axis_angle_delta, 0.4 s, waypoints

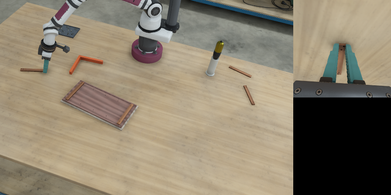R 337 -421 776, 9 -24 -97, 94 35 0, 15. Camera 1196 291 1781, -65 -14 -75, -31 95 9

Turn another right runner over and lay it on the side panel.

position: -0.5 2.3 5.7; rotation: 0.93 0.35 -0.09 8.1; gripper: 1.2
